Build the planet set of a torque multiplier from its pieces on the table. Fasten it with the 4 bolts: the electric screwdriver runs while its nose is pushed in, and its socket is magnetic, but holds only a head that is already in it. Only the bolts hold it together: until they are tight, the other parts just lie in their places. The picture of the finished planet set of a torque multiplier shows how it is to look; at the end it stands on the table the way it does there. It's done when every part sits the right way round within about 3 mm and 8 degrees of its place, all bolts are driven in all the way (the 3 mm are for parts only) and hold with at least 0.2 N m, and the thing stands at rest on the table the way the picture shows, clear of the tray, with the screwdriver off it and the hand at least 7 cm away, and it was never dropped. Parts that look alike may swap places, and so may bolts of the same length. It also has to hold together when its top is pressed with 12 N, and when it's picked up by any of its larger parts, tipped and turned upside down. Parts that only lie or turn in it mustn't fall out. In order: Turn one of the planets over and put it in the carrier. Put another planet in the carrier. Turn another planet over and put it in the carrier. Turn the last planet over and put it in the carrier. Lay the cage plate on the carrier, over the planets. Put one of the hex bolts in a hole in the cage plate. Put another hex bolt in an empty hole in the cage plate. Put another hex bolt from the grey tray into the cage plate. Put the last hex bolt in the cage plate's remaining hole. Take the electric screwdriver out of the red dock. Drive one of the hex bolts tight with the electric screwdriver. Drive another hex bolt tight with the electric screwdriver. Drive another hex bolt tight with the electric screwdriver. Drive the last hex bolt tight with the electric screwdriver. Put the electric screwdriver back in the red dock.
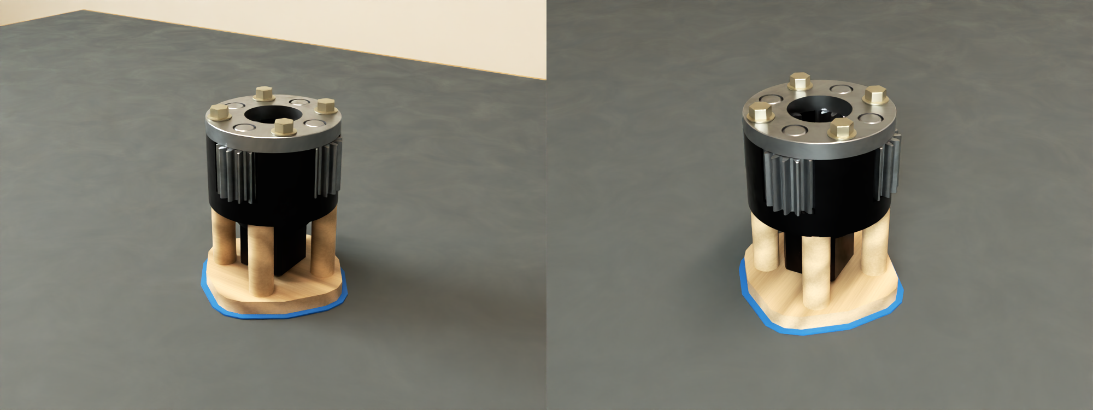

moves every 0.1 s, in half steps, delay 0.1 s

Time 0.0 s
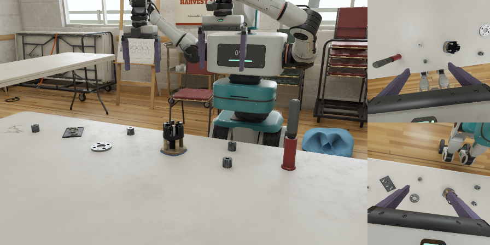C519 R455556582500600500592500460128e451497657 L529546533500600499408500540128e598510533

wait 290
R499500503 L498500501 B500500496
R498500508500502500500 L493500504500502500500 B500500489
R491500517500504500500 L485500506500504500500 B500500481
R489500525500506500500 L478500510500506500500 B500500473
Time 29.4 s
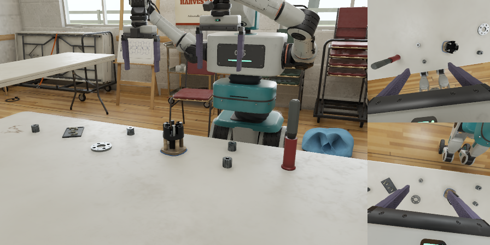C519 R453556587500600500590500456128e451498662 L525546535500600500410500544128e593510533

R490500530500506500500 L475500513500508500500 B500500465
R490500530500506500500 L477500512500506500500 B500500458
R490500528500508500500 L477500513500506500500 B500500451
R493500527500508500500 L479500512498506501500 B500500445
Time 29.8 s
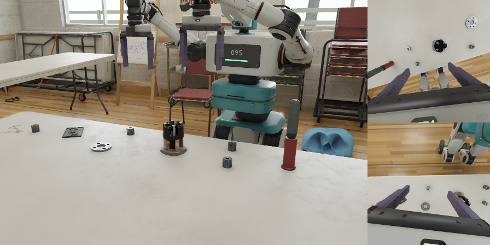C519 R447556606500600499582499443128e454500677 L510546543500600500418500557128e581510534

R495500527500506500500 L481500515498506501500 B500500439
R498500525502504499500 L483498514500506500500 B500500434
R499500523503504500500 L486500514500506500500 B500500429
R501500520501504501500 L488500513 B500500426
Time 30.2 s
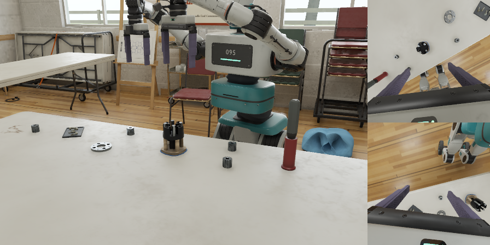C519 R444556636501600499566499425128e464504703 L490546560500600500433500575128e558509538

R501500517500504500500 L491500511499504502500 B500500423
R502500514500504500500 L493500510 B500500420
R501500513 L495500508500502500500 B500500419
R502500508 L497500505500502500500 B500500419
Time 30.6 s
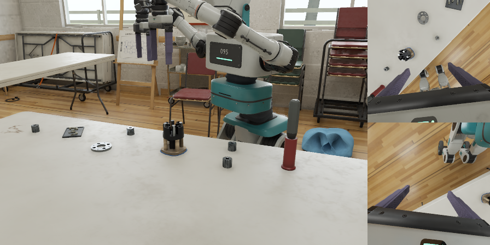C519 R450556674500600499541499409128e490508735 L472546588500600500459500591128e529509550

R503500504501502498500 B500500419
L500500500 B500500420
R498498499502500501500 B500500422
R497498495502498501500 L501500496 B500500425
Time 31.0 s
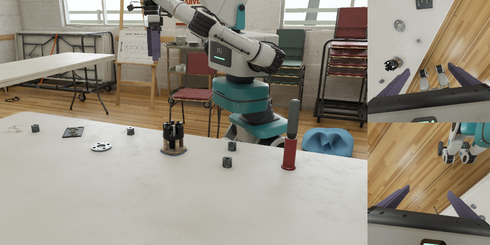C519 R464556703500600499516499401128e518508752 L463546614500600500483500599128e509509563

R496500491 L502500492500498500500 B500500429
R492500489500498500500 L502500488500496500500 B500500433
R489500489500496500500 L501500486502496500500 B500500438
R489500487500494500500 L501500484502496500500 B500500444
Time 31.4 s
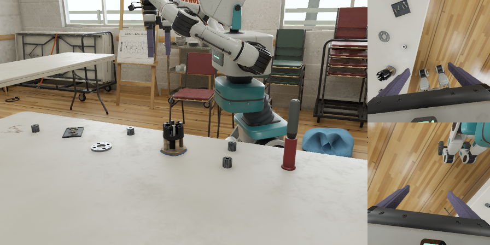C519 R477556720500600499499499400128e537506758 L462546632499600500500500600128e499509573

R486500484 L500500482500496500500 B500500450
R485500483500496500500 L499500478500494500500 B500500457
R482500481500494500500 L498500478500494500500 B500500464
R480498480500494500500 L499500476500494500500 B500500472
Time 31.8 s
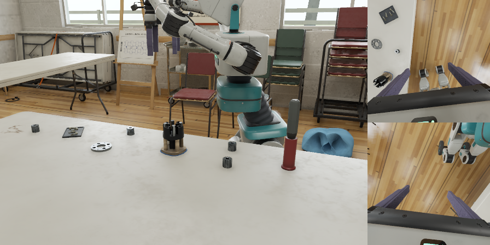C519 R488556730500600499488499401128e556502760 L462546645499600500511500599128e488510582

R477500481500494500500 L498500474500494500500e500496474 B500500480
R476500479500492500500 L498500472500494500500 B500500488
R476500480500492500500 L497500472500492500500 B502500495
R478500480500494502500 L498500476500494500500 B511500499
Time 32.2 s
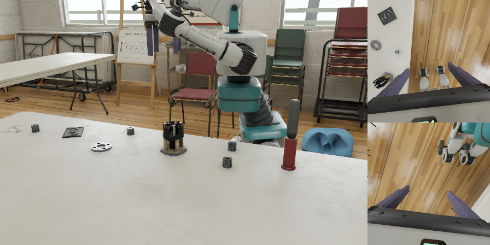C519 R487556729500600500489500401128e556498757 L462546644499600500510500599128e485510579

R483500485500496500500 L497500482500496498500 B525500501
R486502492500496500500 L494502489500496498500 B540500501
R489502496 L495504495 B550500500
L498502498 B551500500
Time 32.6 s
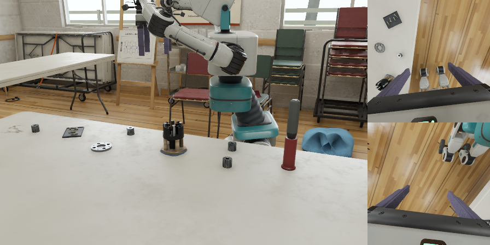C519 R471556728499600500492500400128e544497756 L449546642499600500507500600128e475510577

B545500500
B532500500
B516500500
R504498499500500500500 L506498499 B503500503
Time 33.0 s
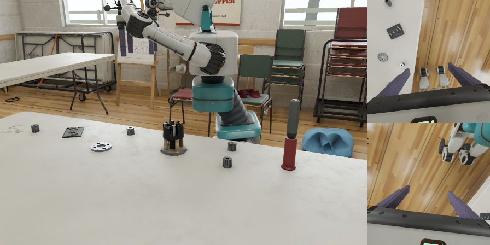C519 R453556729500600500492500400128e524497758 L431547643500600500507500600128e455510579

R499498494 L505498493 B498500509
R490500488500496500500 L499498484500496500500 B498500518
R481502481500494500500 L496500476500494500500 B499500526
R478500477500492500500 L500502474500492500500 B500500534
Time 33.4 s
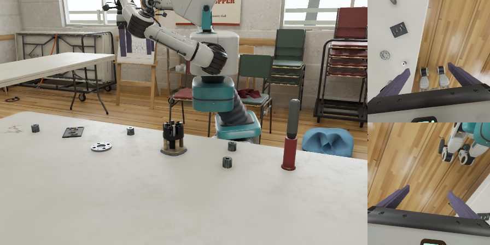C519 R447556722500600499500499400128e515495755 L431546635499600500500500600128e458510572

R479498477500492500500 L503500473500492500500 B501500541
R480500476500494500500 L501500474500494500500 B501500549
R482502477500494500500 L502500474500494500500 B501500555
R485500476500494502500 L505500476500494500500 B500500561
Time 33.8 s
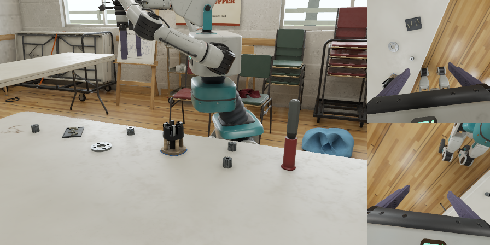C519 R434556705501600500517499401128e499493748 L433546616499600500483500599128e465511559

R488498478500494502500 L506500478500494500500 B500500566
R491500479500494500500 L505500480500494498500 B500500571
R492500481 L506500483500496498500 B500500574
R493500484500496500500 L506500487500496500500 B500500577
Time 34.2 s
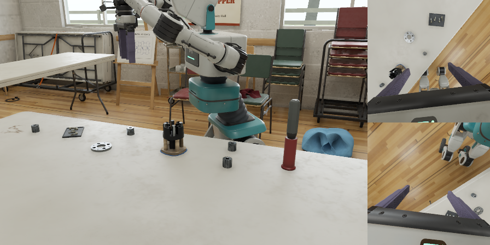C519 R420556676500600500541500409128e475492733 L442546590500600500458500591128e484512541

R497500487 L507498489 B500500580
R499500489499498502500 L505498491500498500500 B500500581
R498500493 L504500495e508494496 B500500581
B500500580
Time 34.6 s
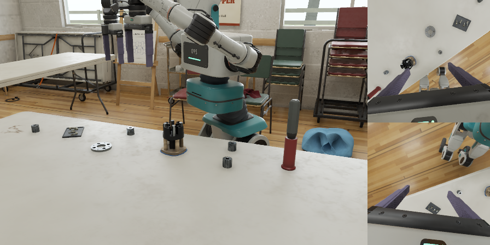C519 R414556642500600500564500423128e453491711 L458546565499600500436500577128e510512528

B500500579
R501500503 L499500502 B500500577
R500500507 L496500502 B500500574
R499500512498502499500 L493500505500502500500 B500500570
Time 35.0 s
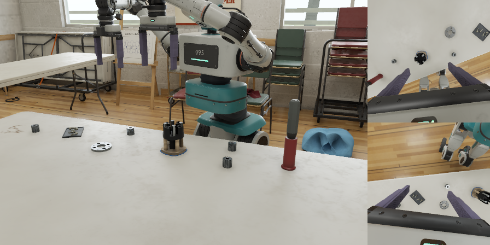C519 R416556612500600500580500440128e437491687 L477546547499600500419500559128e538511524

R497500513498504499500 L491500508500504500500 B500500565
R495500517500504500500 L486500509500504500500 B500500559
R494500520500504500500 L484500509500504500500 B500500553
R492500522500506500500 L482500510499506498500 B500500547
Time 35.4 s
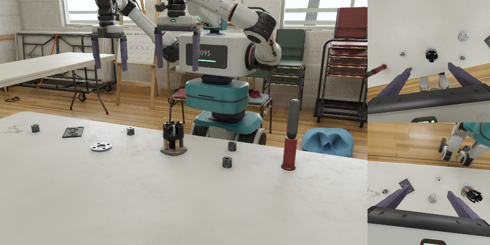C519 R423556589500600500590500456128e427492665 L495546537499600500410499543128e562511528

R492500522500506500500 L480500510499506498500 B500500540
R490500524500506500500 L480498510500506500500 B500500532
R488500528500506500500 L477498509500506500500 B500500524
R486500530500506500500 L473500510500506500500 B500500516
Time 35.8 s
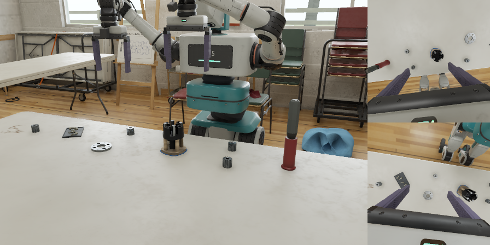C519 R426556583500600500592500461128e423494658 L500546534500600500408500538128e568511532

R488500529500508500500 L474500511498508501500 B500500507
R487500529500508500500 L476500510498508501500
R489500525500506500500 L478500511500506500500
R493500516 L485500507
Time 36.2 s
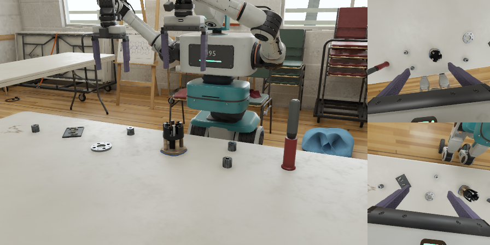C519 R424556587500600500591499458128e422496661 L497546536500600499409500542128e566510534

hold
hold
R500500500 L500500500
R499500503 L498500501
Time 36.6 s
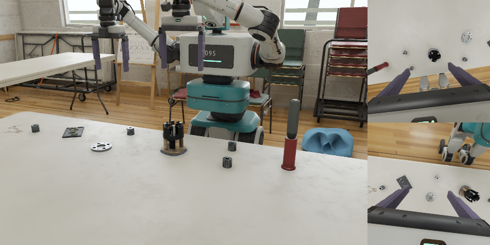C519 R423556588500600500590500457128e422497663 L496546536500600500409500542128e564510535

L498500501500502500500
R500500500
R500500500
hold
hold
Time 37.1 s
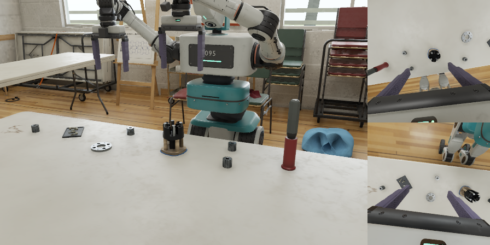C519 R423556588500600500590500457128e422497663 L495546536500600500410500543128e564510535

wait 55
R502504499500500500460
R503514498500504500460
R506528499500506500460
R512548497500510500460
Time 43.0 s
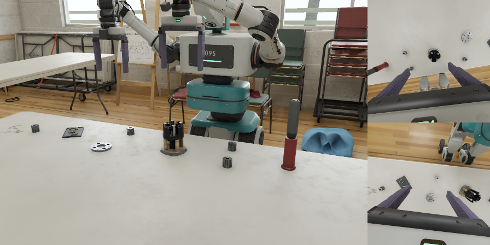C519 R424558588500600500589500455111e421497663 L495546536500600500410500543128e564510535

R518564496500514500460
R520578495500518500468
R524586493500520500500
R527594491500522500500
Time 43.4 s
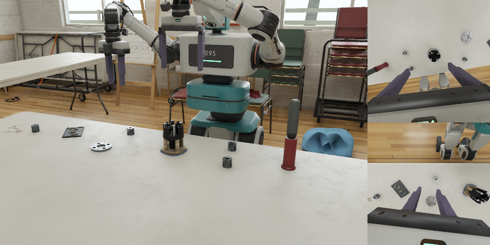C519 R428573587500600500584500445050e420499662 L495546536500600499410500543128e564510535

R530596491497522499500
R530598491497522499500
R528594492499522498500
R525586494500520500500
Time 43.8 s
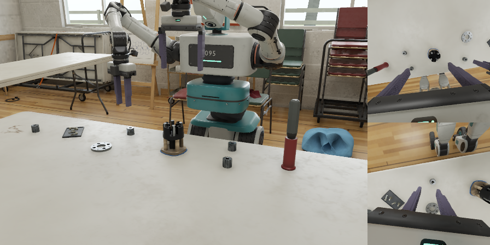C519 R435597585500600500572500430050e418500652 L495546536500600499410500543128e564510535

R521576496498520501500
R517564497497518499500
R510550497499514498500e491518473
R503534498499510498500e486522485
